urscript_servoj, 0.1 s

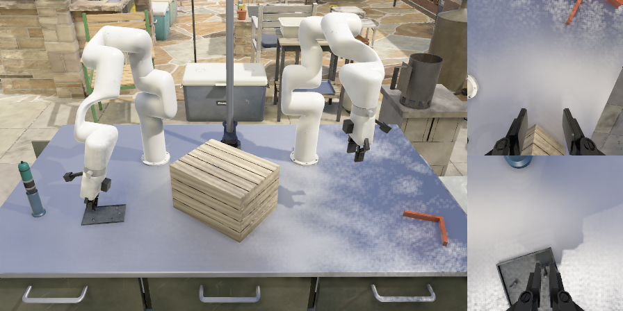R joints -23 6 1 145 -32 29 -73, 418 -500 44, -4 -25 -97, -98 18 0, 11. L joints 1 -24 -15 136 -7 67 -91, 401 431 249, 0 0 -100, 98 17 0, 50. Camera 1581 5 976, -85 1 -53, 1 100 0
servoj([-0.3984, 0.1121, 0.0230, 2.5367, -0.5509, 0.5050, -1.2827]) # right
rq_move(222) # right
servoj([0.0145, -0.4169, -0.2653, 2.3715, -0.1135, 1.1764, -1.5814]) # left
rq_move(111) # left

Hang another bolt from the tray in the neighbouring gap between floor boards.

servoj([-0.3980, 0.1184, 0.0215, 2.5364, -0.5568, 0.4997, -1.2772]) # right
